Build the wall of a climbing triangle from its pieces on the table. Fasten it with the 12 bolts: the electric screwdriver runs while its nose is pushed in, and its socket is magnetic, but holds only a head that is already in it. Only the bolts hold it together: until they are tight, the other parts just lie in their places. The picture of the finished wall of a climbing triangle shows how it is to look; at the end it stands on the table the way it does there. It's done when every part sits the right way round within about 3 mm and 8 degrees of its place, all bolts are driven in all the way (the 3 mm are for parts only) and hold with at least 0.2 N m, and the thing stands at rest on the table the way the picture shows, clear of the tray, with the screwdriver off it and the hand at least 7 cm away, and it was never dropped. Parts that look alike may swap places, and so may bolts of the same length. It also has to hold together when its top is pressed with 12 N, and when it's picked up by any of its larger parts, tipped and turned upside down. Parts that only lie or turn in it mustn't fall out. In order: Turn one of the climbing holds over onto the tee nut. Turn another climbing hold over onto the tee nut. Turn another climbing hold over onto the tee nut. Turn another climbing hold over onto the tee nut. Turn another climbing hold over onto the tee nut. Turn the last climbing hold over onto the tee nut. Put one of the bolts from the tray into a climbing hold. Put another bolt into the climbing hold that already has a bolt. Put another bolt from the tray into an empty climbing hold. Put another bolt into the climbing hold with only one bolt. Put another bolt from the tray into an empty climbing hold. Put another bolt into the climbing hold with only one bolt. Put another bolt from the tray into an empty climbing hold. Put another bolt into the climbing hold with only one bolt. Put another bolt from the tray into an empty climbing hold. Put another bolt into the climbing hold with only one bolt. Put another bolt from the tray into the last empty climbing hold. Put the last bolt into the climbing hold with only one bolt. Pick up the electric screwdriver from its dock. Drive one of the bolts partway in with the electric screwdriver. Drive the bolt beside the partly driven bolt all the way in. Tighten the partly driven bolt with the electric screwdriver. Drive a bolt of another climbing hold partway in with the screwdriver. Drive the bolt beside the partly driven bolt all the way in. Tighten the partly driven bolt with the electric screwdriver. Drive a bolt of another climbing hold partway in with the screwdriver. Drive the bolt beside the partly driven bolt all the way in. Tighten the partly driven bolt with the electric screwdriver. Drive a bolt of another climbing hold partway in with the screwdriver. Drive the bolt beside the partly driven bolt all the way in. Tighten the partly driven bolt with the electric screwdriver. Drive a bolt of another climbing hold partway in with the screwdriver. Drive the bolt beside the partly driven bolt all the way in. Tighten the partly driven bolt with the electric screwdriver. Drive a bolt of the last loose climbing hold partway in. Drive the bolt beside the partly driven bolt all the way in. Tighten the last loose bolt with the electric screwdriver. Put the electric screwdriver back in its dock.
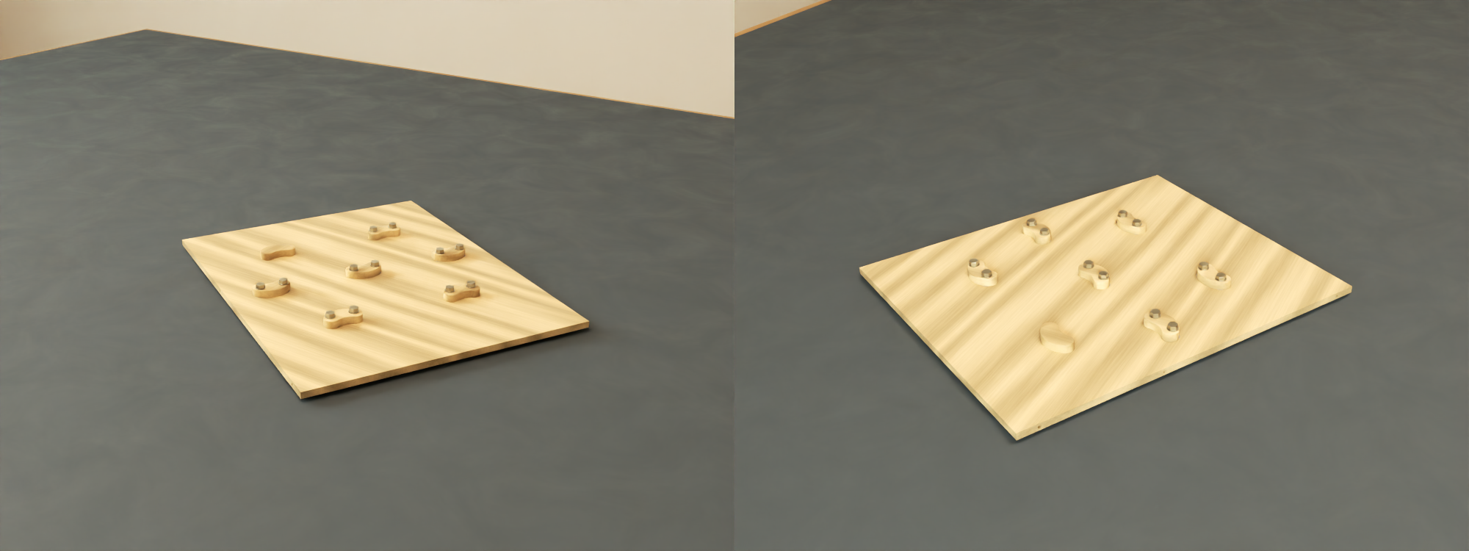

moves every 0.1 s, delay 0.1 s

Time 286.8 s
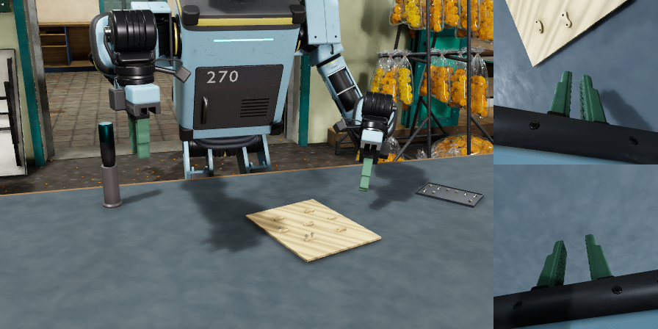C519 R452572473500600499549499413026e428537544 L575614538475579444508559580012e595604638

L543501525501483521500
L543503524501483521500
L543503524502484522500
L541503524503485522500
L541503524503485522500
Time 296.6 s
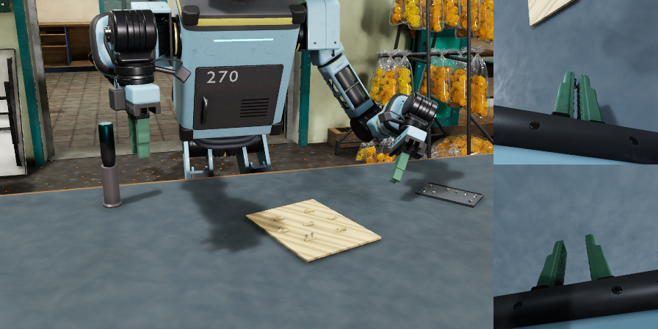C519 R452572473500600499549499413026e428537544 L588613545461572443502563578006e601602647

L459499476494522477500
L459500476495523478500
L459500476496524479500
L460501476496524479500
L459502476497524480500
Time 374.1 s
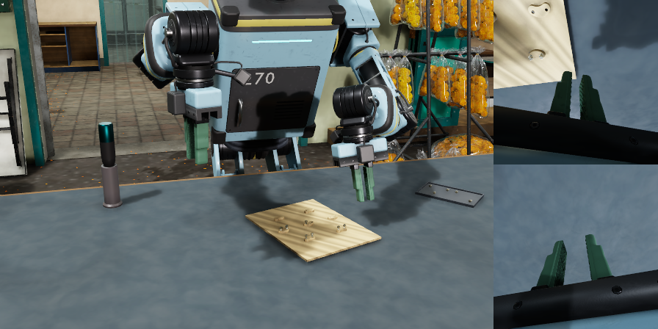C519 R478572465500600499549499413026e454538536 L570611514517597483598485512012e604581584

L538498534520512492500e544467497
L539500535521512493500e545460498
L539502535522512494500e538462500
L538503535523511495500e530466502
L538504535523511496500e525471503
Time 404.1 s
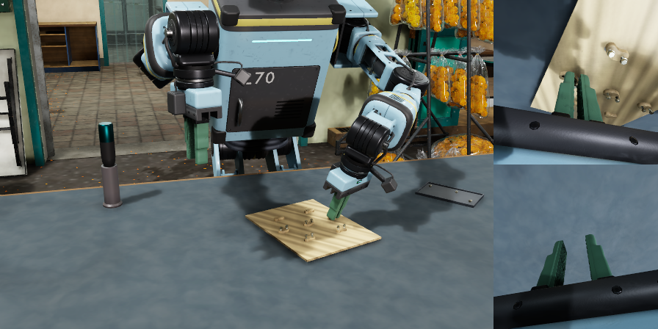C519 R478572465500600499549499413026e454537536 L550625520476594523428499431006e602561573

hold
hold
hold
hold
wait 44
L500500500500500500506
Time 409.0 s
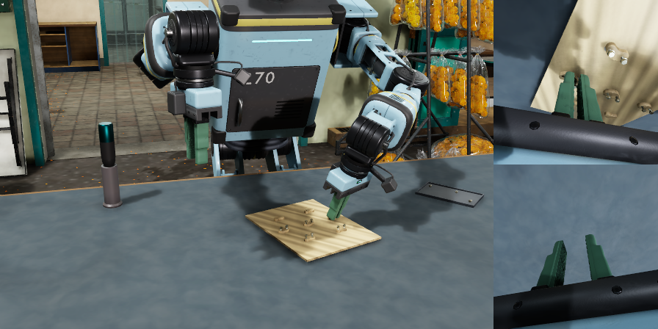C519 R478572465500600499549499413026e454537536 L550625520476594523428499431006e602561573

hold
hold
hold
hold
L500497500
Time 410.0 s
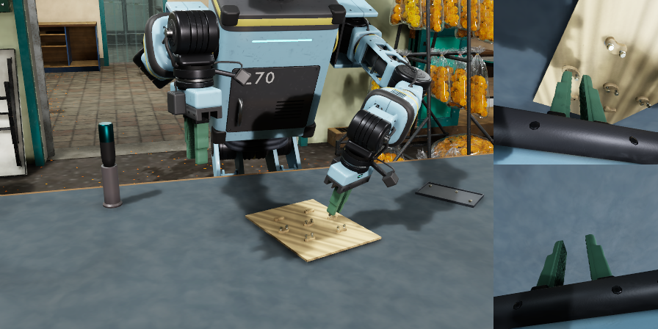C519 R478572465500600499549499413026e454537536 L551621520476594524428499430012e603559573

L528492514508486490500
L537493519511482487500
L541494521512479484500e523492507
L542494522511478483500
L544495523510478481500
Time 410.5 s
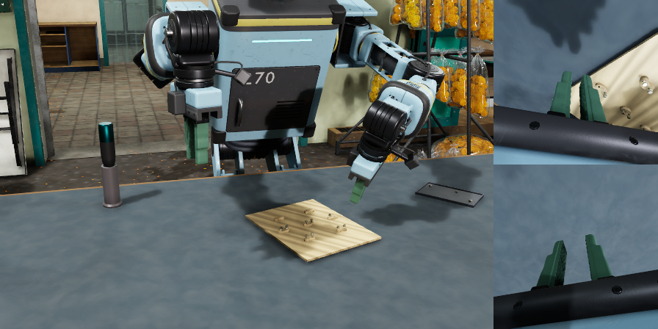C519 R478572465500600499549499413026e454537536 L567616528487594533453524415012e613556575

L544496523509479480500
L543496523508479480500e520489509
L543497523507479480500e520483508
L544498522507479479500e518480507
L544501523506480478500e516481506
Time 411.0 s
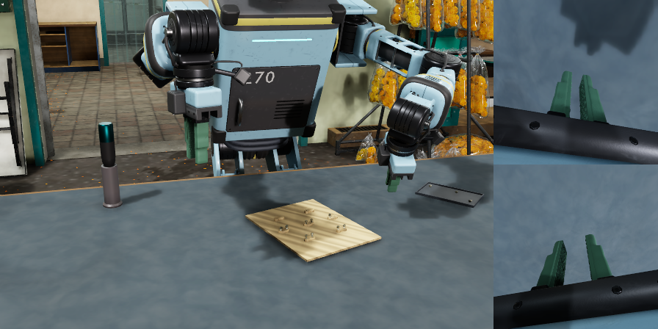C519 R478572465500600499549499413026e454537536 L593614541507588547509546412012e628549581

L544502522504481477500e515481507
L544503522503481476500e514485508
L545503523502481476500e512486507
L545504523501482476500
L544504523500483475500
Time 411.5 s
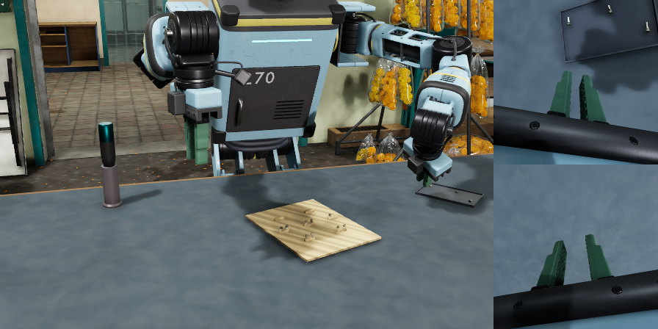C519 R478572465500600499549499413026e454537536 L618615554524578558559536427012e636541586

L542505523500485475500
L537504520499487477500e509499508
L529506516498489481500
L521508511499493487500
L513510506500496492500
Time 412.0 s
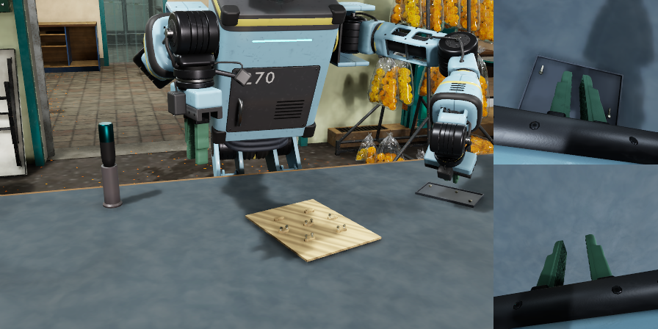C519 R478572465500600499549499413026e454537536 L636618563538567564583506444012e640541590

L506510501
L501509499
L500507499499500500500
L500505500
L500502500500500500500
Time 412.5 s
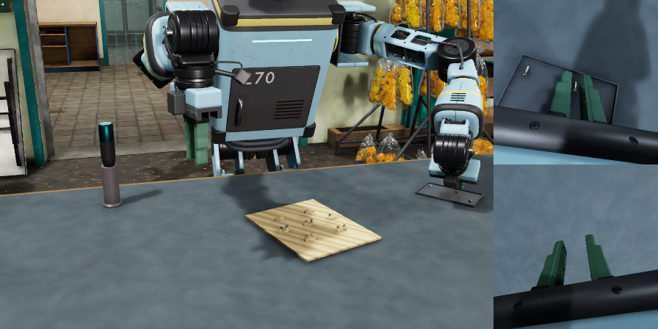C519 R478572465500600499549499413026e454537536 L640623565540565565585500447012e639545590

hold
hold
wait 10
L500501500
L501502499
L501504498
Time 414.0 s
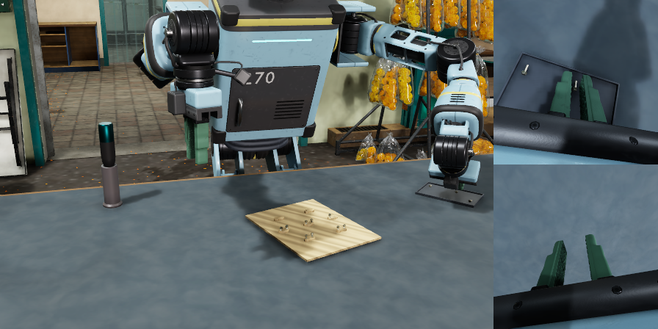C519 R478572465500600499549499413026e454537536 L640623565540565565585500447012e639545590

L501506498
L500507499
L500505500
L500502500500500500497
hold
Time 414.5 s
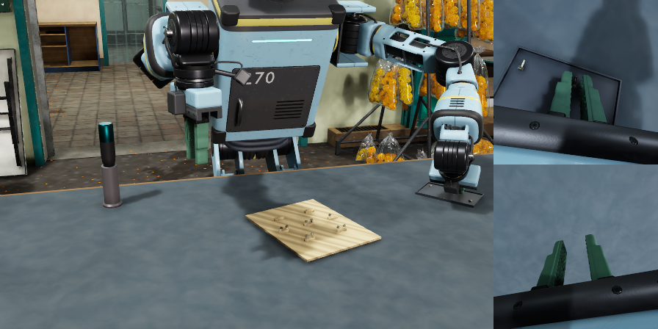C519 R478572465500600499549499413026e454537536 L640626564540564565585500447011e638547589

L500501501500500500497
hold
hold
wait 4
Le507524514
hold
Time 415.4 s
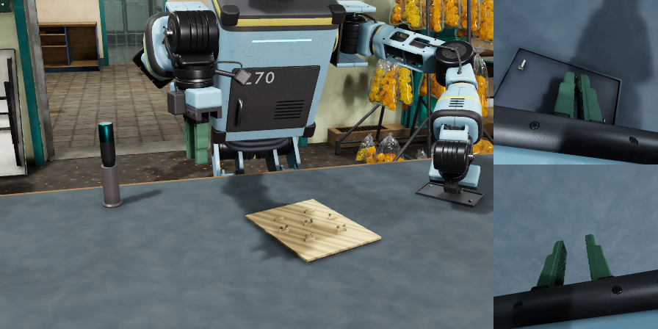C519 R478572465500600499549499413026e454537536 L640626564541564565585500447006e639551591

hold
hold
hold
hold
hold
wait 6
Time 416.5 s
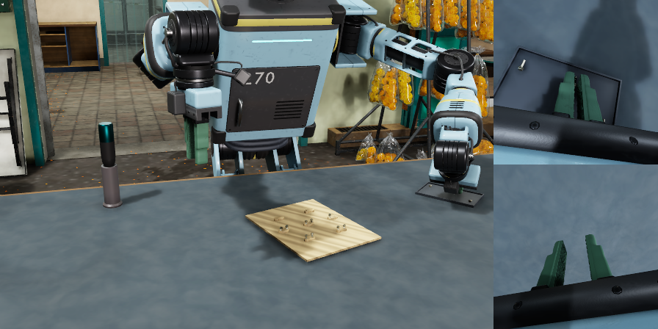C519 R478572465500600499549499413026e454537536 L640626564540564565585500447006e639553592

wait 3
L500499500
L500496500
L500492500e502490499
L499488500
L495487498498500502500e503485499
L488488495496500504500e502481498
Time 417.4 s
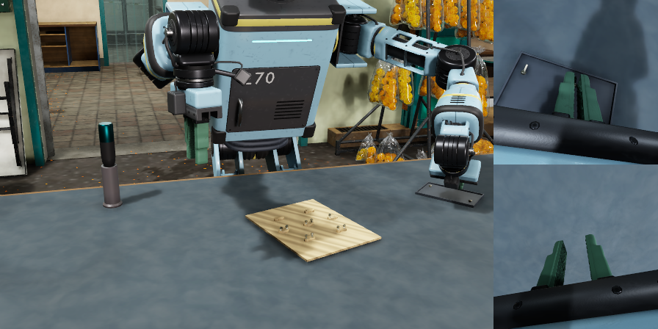C519 R478572465500600499549499413026e454537536 L639621564540566564585500447006e641548592

L478489489493501507500
L465491484489502512500
L457493480485502515500e504490502
L452493477483501516500
L449494475483502516500
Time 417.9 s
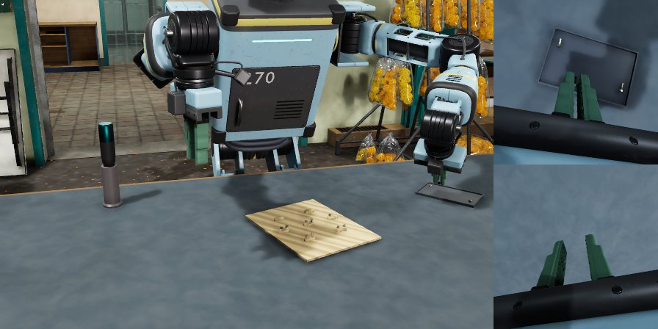C519 R478572465500600499549499413026e454537536 L623617556527583549583506444006e642542592

L449496476482503516500
L449496476482503516500
L450495476482502516500
L449497475481503516500
L449501474481503515500
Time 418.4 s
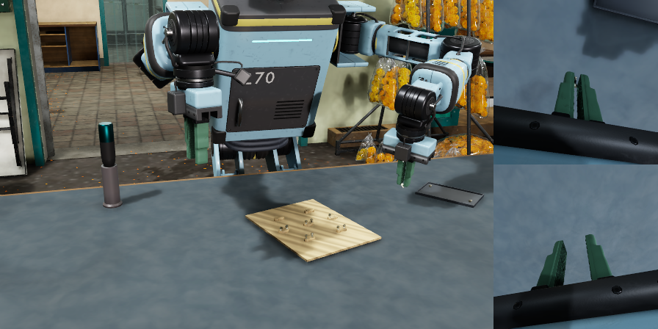C519 R478572465500600499549499413026e454537536 L595614543501598517577510438006e642543592

L448504475481503515500
L449506475480503514500e494513497
L450506476480503513500
L451506477480503513500
L458506480482502511500
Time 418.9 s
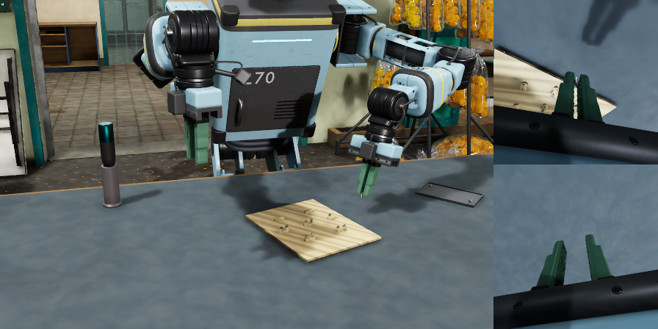C519 R478572465500600499549499413026e454537536 L565616529473594479571505429006e637552590

L466506484486502509500e491514497
L477507489490501506500
L488509494494501503500
L496509497
L500508499
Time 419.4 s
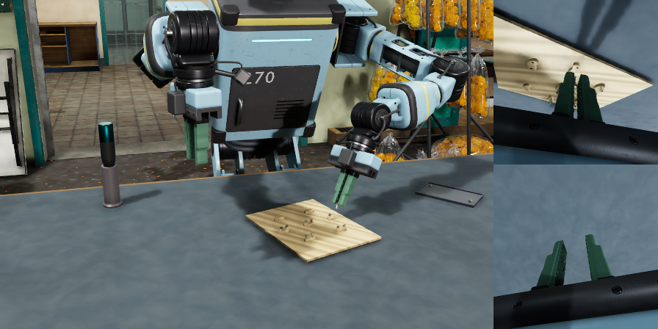C519 R478572465500600499549499413026e454537536 L554620524464587466569500427006e634557589

L501506500
L501504500
L500503500
hold
hold
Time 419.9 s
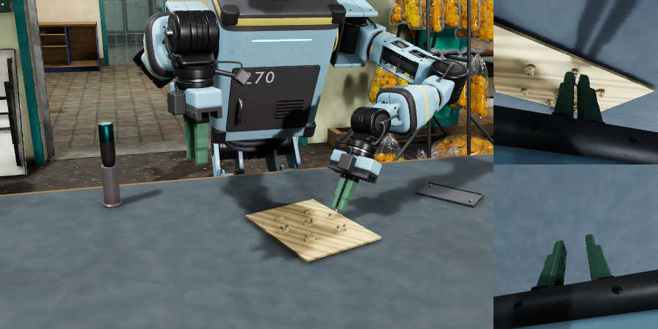C519 R478572465500600499549499413026e454537536 L554622524464587466569500427006e633559589

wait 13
L500501499
L499502499
L499502499
L500502500
L500502500
L500503500
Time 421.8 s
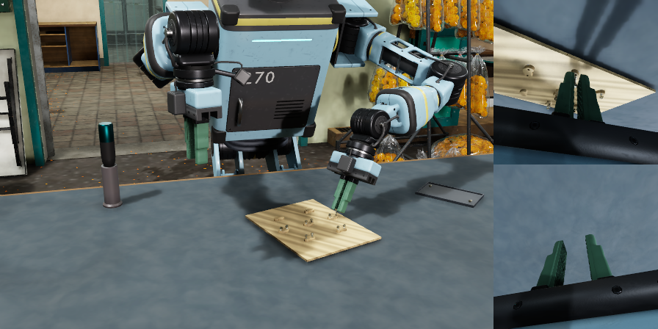C519 R478572465500600499549499413026e454537536 L554623523464587466569500427006e633559589

L500503500
L500503500
L500502500
L500502500
hold
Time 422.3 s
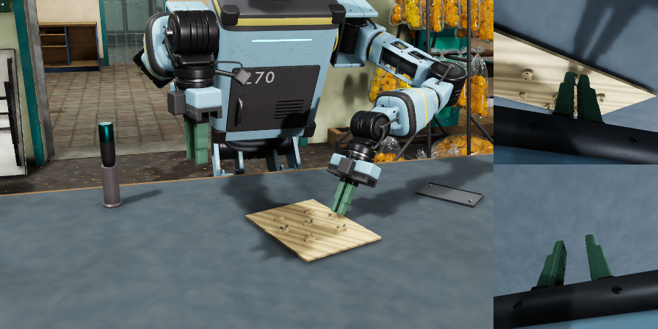C519 R478572465500600499549499413026e454537536 L554624523464587466569500427006e633560589

hold
hold
hold
Le498527512
hold
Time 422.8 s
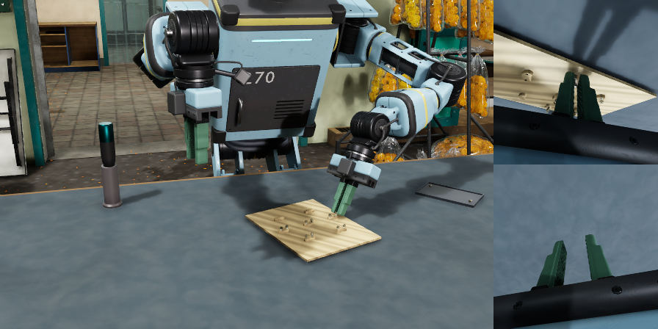C519 R478572465500600499549499413026e454537536 L554624523464587466569500427006e632564591

L501502501
hold
hold
hold
hold
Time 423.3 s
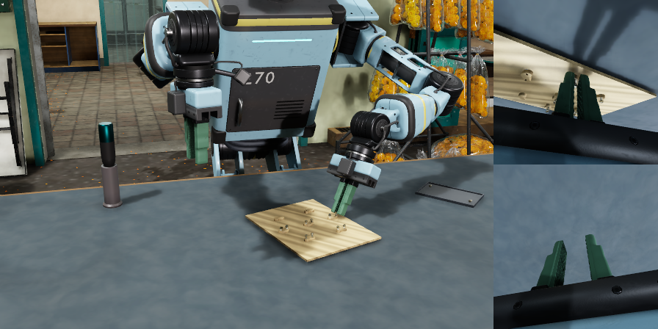C519 R478572465500600499549499413026e454537536 L554625523464587466569500427006e632567592

hold
hold
hold
hold
hold
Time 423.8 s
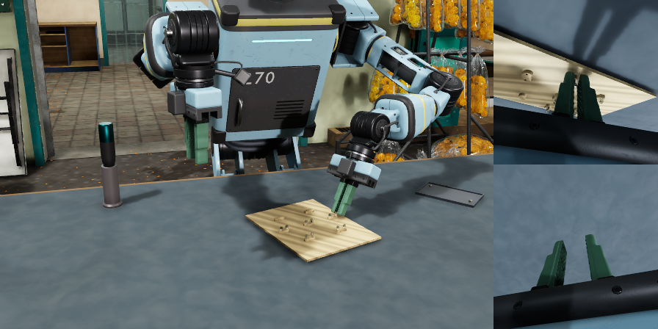C519 R478572465500600499549499413026e454537536 L554625523464587466569500427006e632567592

hold
hold
hold
hold
hold
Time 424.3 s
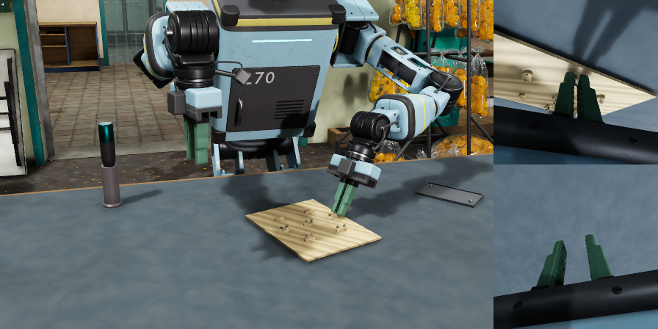C519 R478572465500600499549499413026e454537536 L554625523464587466569500427006e632567592

hold
hold
hold
L500500500500500500506
hold
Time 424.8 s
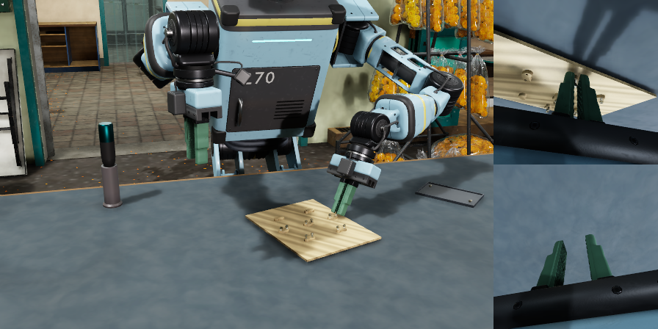C519 R478572465500600499549499413026e454537536 L554625523464587466569500427006e632567592

hold
hold
L500499500
L500496500
L500493501
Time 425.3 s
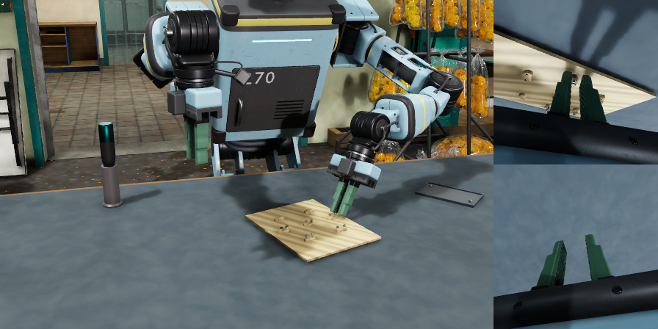C519 R478572465500600499549499413026e454537536 L554625523464587466569500427012e632567592

L501490501
L504488502502499500503
L510489506506499498500
L518492513511499496496
L529495521517497493500
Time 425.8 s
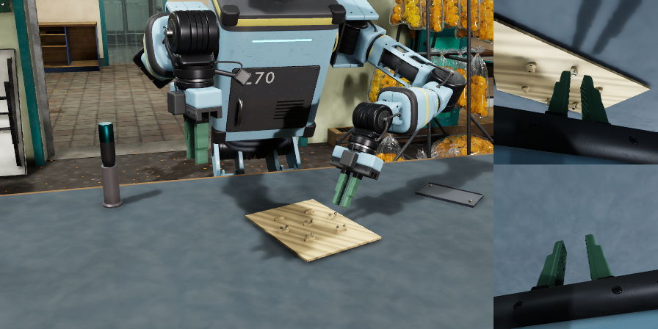C519 R478572465500600499549499413026e454537536 L557619526466589471570503428015e634562592

L537495527522496490500
L542494532525496488500e508480499
L544494535526496486500
L545495535526496485500
L546497536526496484500
